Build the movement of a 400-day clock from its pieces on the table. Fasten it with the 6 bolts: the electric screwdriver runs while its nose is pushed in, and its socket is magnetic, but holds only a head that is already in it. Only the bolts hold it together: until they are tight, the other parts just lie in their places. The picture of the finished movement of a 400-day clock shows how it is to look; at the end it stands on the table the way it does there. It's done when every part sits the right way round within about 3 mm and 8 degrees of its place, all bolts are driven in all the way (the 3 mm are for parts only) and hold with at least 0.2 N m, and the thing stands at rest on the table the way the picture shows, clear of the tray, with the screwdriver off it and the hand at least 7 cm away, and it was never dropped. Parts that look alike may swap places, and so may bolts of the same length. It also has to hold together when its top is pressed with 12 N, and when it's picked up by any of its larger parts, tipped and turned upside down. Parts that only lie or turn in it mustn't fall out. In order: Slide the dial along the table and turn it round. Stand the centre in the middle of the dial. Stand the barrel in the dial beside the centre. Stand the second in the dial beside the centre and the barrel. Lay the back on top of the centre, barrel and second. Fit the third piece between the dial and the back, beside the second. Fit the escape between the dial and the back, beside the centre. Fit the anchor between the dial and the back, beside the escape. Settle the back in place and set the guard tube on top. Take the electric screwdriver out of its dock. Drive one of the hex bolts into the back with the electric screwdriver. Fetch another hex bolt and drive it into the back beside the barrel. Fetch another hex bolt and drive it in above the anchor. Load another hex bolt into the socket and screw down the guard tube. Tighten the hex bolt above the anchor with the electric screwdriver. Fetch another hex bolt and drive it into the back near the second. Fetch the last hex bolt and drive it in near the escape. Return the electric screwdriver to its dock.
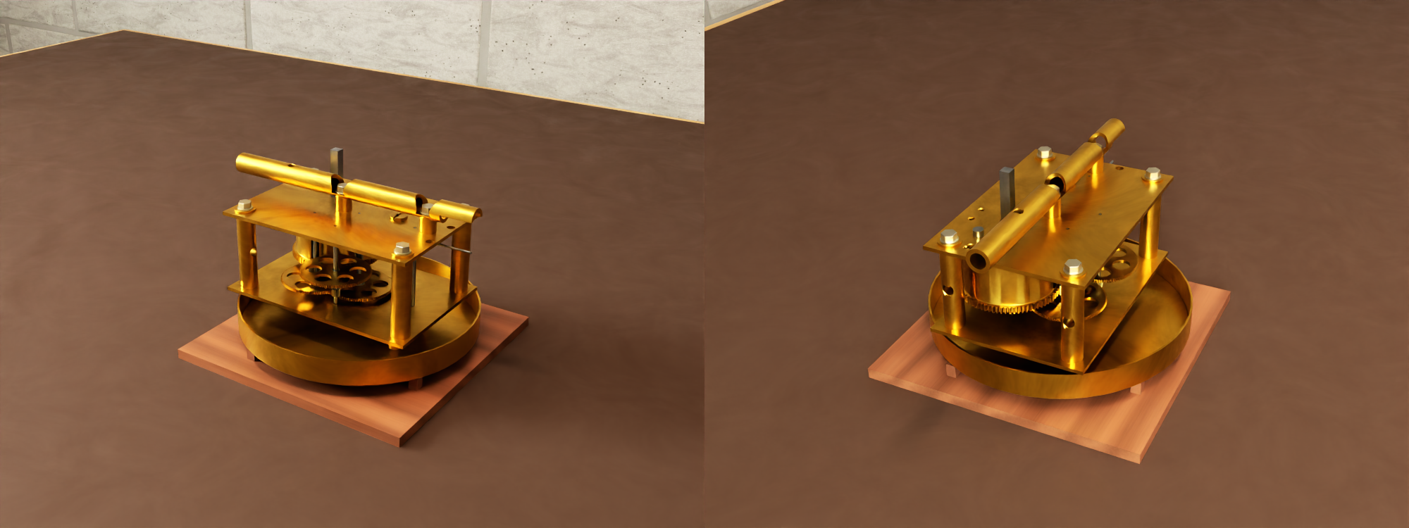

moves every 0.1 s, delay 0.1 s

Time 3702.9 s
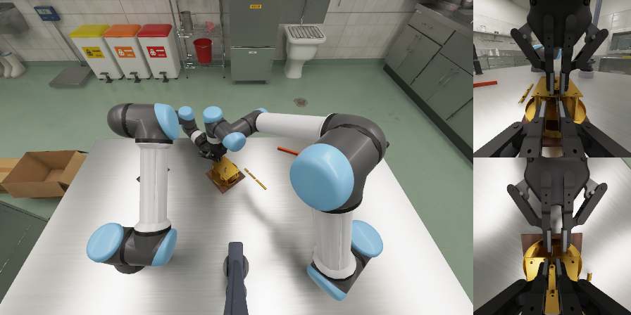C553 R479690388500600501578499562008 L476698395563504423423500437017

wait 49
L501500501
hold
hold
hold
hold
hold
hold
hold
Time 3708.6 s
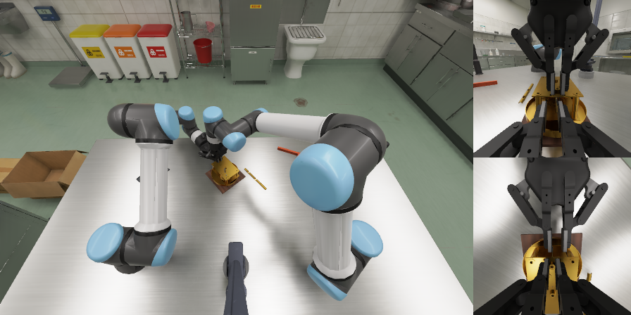C553 R479690388500600501578499562008 L476698395563504423423500437017

hold
hold
hold
hold
hold
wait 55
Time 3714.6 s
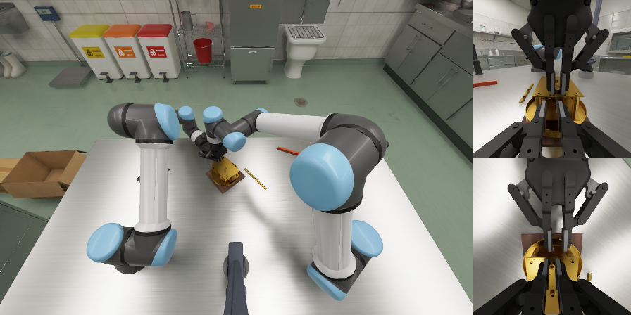C553 R479690387500600501578499562008 L476698395563504423423500437017

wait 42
L501500501
hold
hold
hold
hold
hold
hold
hold
hold
hold
hold
hold
hold
hold
hold
hold
hold
hold
hold
hold
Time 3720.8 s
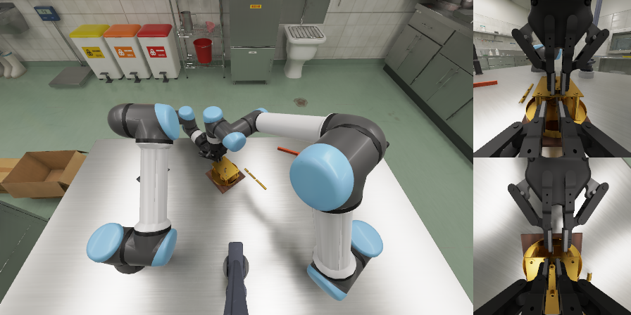C553 R479690387500600501578499562008 L476698395563504423423500437017

hold
hold
hold
hold
hold
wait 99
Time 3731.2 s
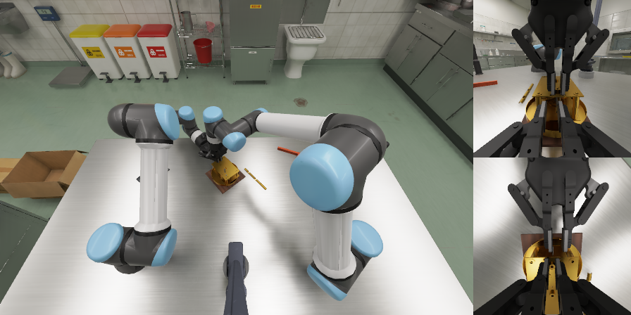C553 R479690387500600501578499562008 L476698395563504423423500437017

hold
hold
hold
hold
hold
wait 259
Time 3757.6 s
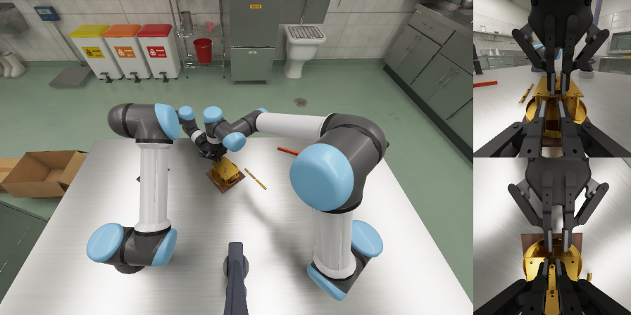C553 R479690387500600501578499562008 L476698395563504423423500437017

hold
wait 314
R499501500500500501500
R499501500501500502500
hold
L500500500
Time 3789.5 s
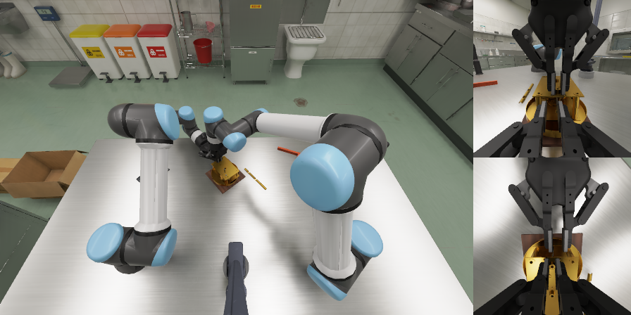C553 R479690387499600502578500562008 L476698395563504423423500437017

L499500499
R499501500 L498500499
L498500499
hold
L499500499
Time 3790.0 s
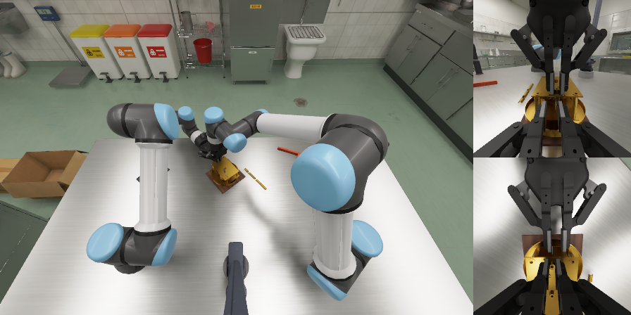C553 R479690388499600502578500562008 L475698395564504423423500436016

hold
hold
hold
hold
hold
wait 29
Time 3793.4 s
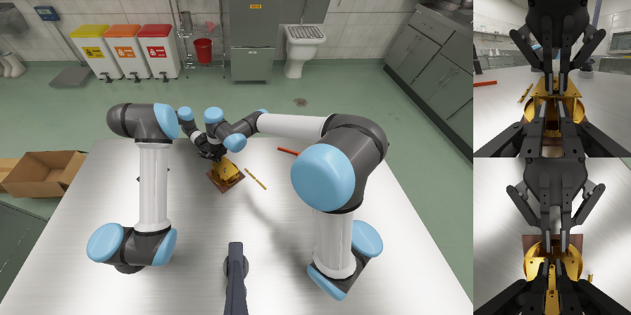C553 R479690388499600502578500562008 L475698394564504423423500436016

hold
hold
hold
hold
hold
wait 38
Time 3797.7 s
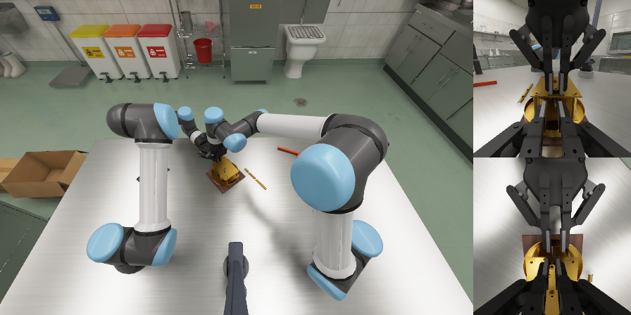C553 R479690388499600502578500562008 L475698394564504423423500436016

hold
hold
hold
hold
hold
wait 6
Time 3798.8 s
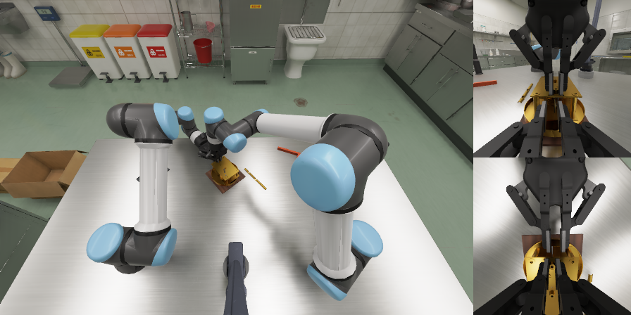C553 R479690388499600502578500562008 L475698394564504423423500436016

hold
hold
hold
hold
hold
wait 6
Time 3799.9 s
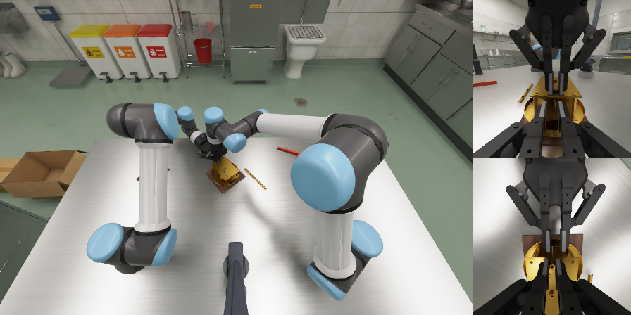C553 R479690388498600502578500562008 L475698394564504423423500436016

hold
hold
hold
hold
hold
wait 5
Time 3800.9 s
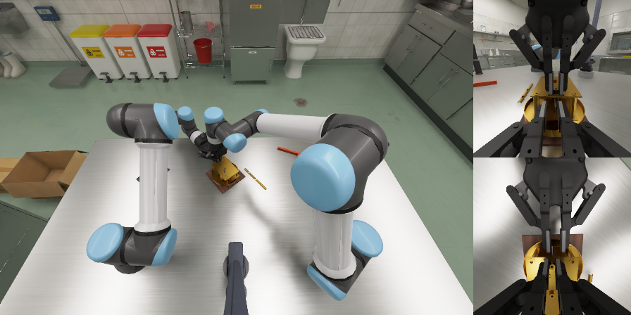C553 R479690388498600502578500562008 L475698394564504423423500436016

hold
hold
hold
hold
hold
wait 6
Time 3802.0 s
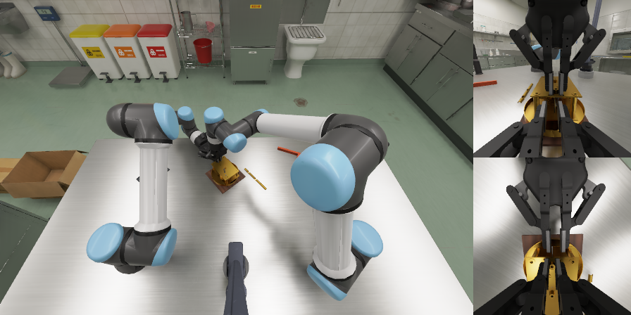C553 R479690388498600502578500562008 L475698394564504423423500436016

hold
hold
hold
hold
hold
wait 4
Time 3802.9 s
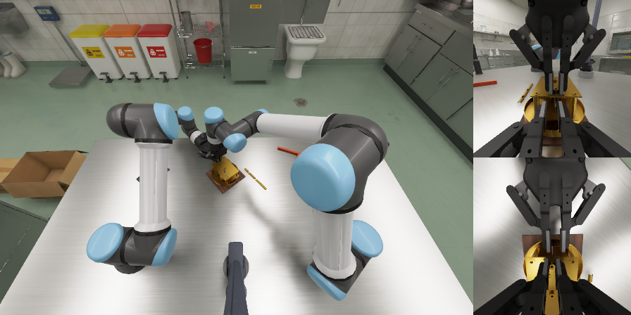C553 R479690388498600502578500562008 L475698394564504423423500436016

hold
hold
hold
hold
hold
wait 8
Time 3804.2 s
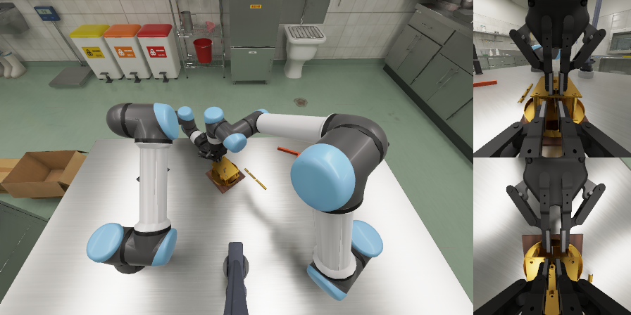C553 R479690388498600502578500562008 L475698394564504423423500436016

hold
hold
hold
hold
hold
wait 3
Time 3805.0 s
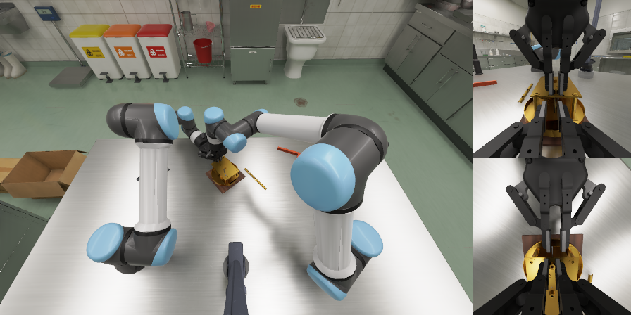C553 R479690388498600502578500562008 L475698394564504423423500436016

hold
hold
hold
hold
hold
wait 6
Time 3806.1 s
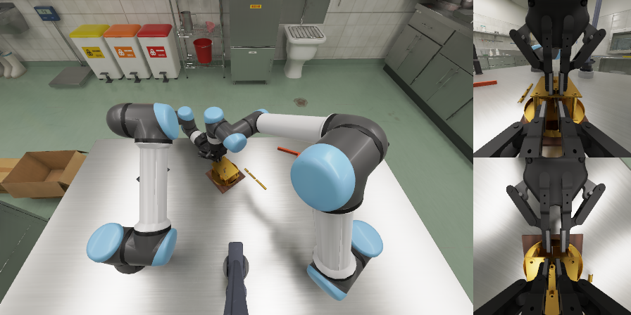C553 R479690388498600502578500562008 L475698394564504423423500436016

hold
hold
hold
hold
hold
hold
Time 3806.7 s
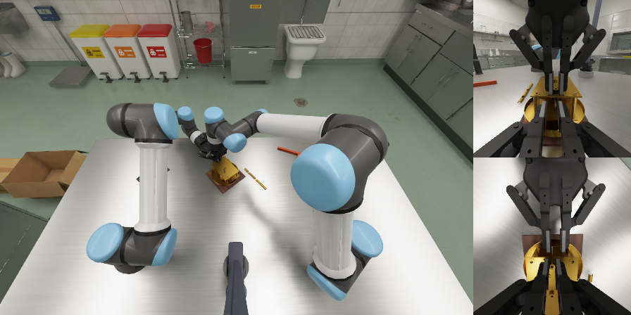C553 R479690388498600502578500562008 L475698394564504423423500436016

hold
hold
hold
hold
hold
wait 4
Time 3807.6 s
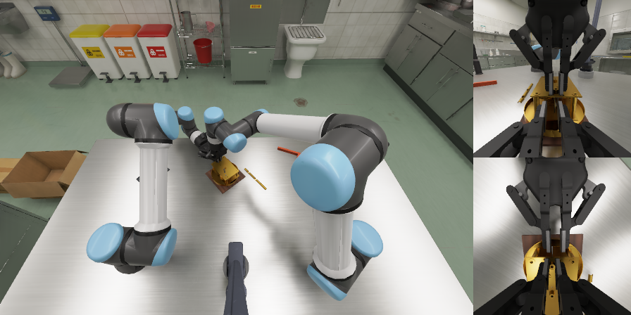C553 R479690388498600502578500562008 L475698394564504423423500436016

hold
hold
hold
hold
hold
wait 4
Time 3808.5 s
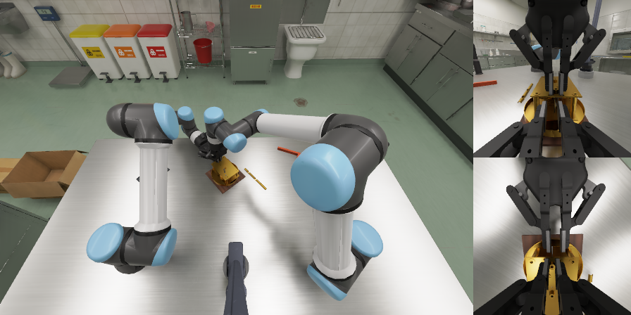C553 R479690388498600502578500562008 L475698394564504423423500436016

hold
hold
hold
hold
hold
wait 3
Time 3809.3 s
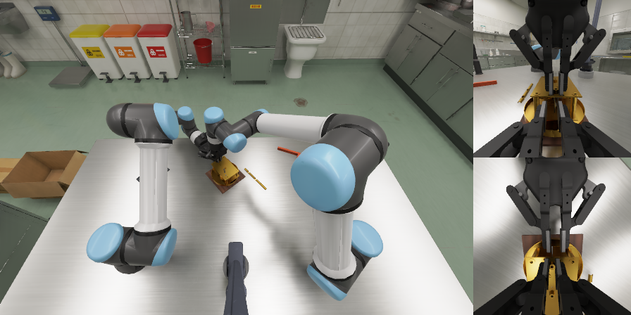C553 R479690388498600502578500562008 L475698394564504423423500436016

hold
hold
hold
hold
hold
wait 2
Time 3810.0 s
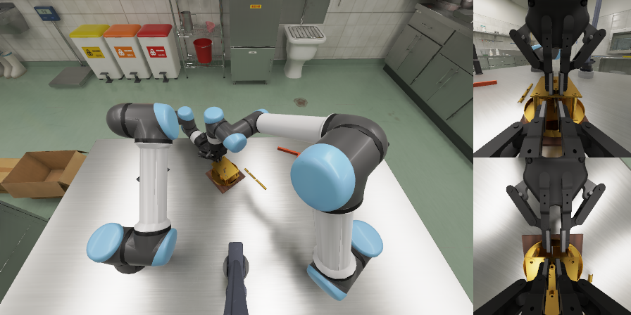C553 R479690388498600502578500562008 L475698394564504423423500436016

hold
hold
hold
hold
hold
hold
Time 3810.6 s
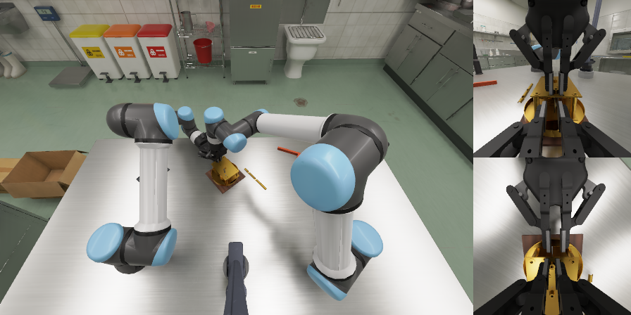C553 R479690388498600502578500562008 L475698394564504423423500436016

hold
hold
hold
hold
hold
hold
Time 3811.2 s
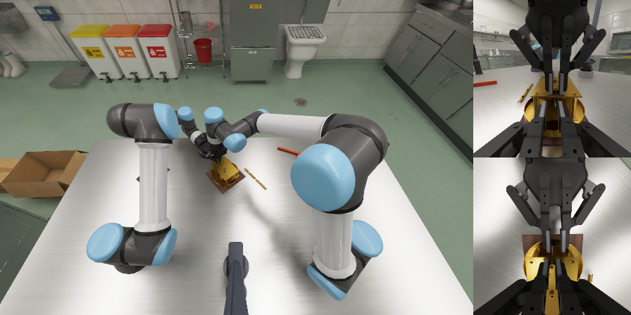C553 R479690388498600502578500562008 L475698394564504423423500436016

hold
hold
hold
hold
hold
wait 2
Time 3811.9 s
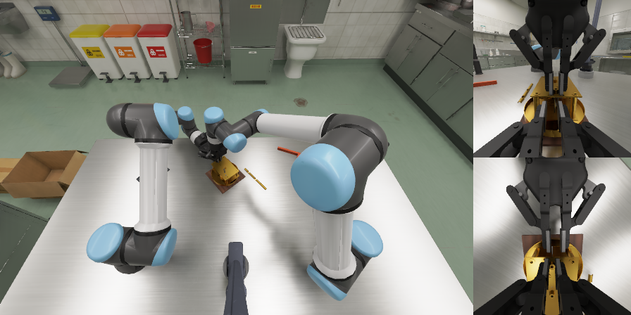C553 R479690388498600502578500562008 L475698394564504423423500436016

hold
hold
hold
hold
R500500500501499500500
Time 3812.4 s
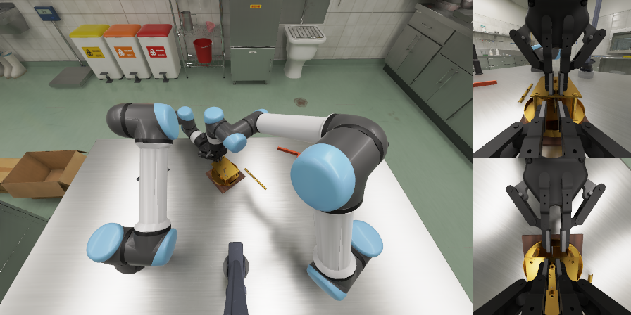C553 R479690388498600502578500562008 L475698394564504423423500436016

R501500500501498500500
R501500500500498500500
hold
R500500500500499500500
hold
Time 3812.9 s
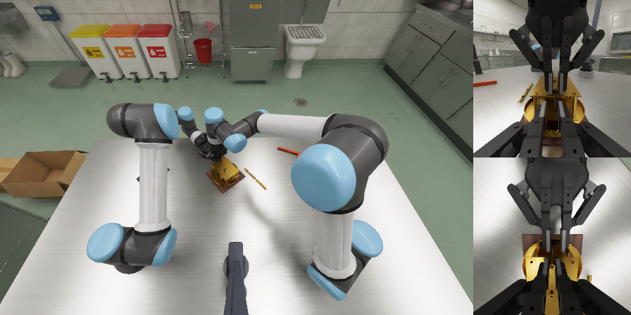C553 R479690387498600502577500564008 L475698394564504423423500436016

hold
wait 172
R500500500500499500500
R500500500500498500500
hold
hold
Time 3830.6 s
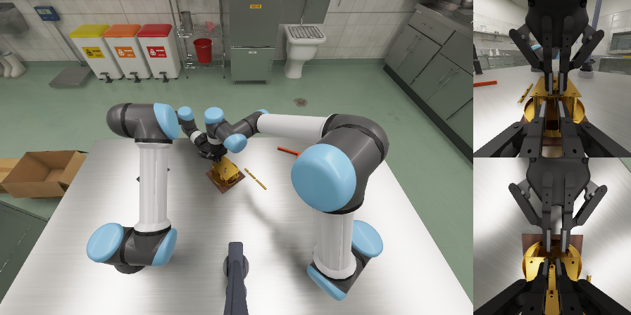C553 R479690387498600502576500565008 L475698394564504423423500436016

hold
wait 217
R500500500500500500514
R500500500500500500511
hold
hold
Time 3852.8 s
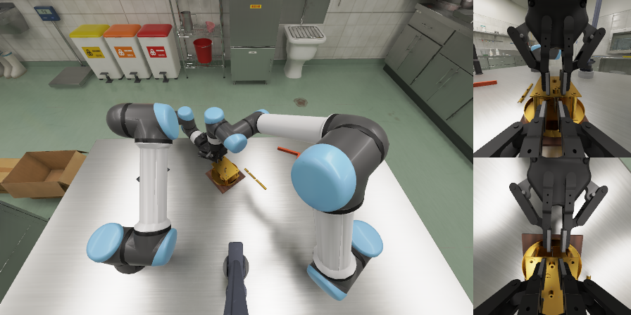C553 R479691387498600502575500566020 L475698394564504423423500436016

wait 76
R500496500
R500492501
R500488501
R500487500
R500487500
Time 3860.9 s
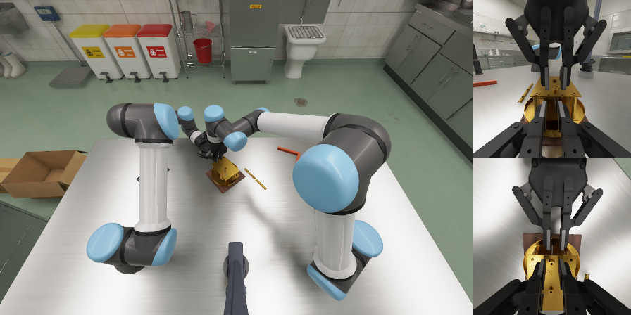C553 R479688388498600502575500566020 L475698394564504423423500436016

R500489500
R500494500
hold
hold
hold
hold
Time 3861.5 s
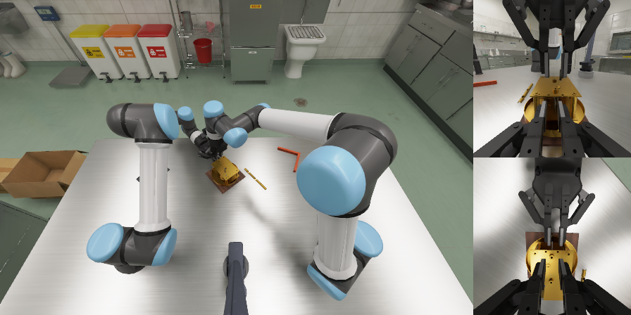C553 R479683388498600502575500566020 L475698394564504423423500436016

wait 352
L499500502
L496500504501500501500
L493500507503500503500
L491498510505500504500
L490497511507500506540
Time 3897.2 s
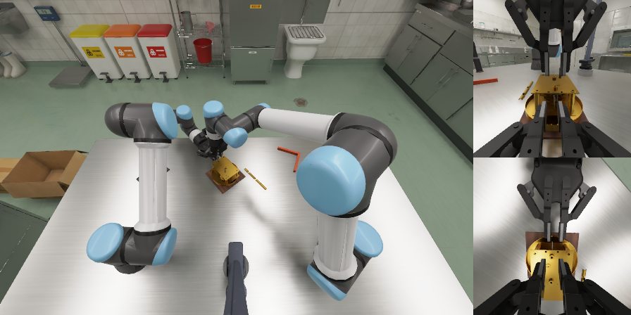C553 R479683388498600502575500566020 L473698397563508423423500436016

L491497508510500508540
L493496505512500509540
L495495503512500510528
L496496502510500508500
hold
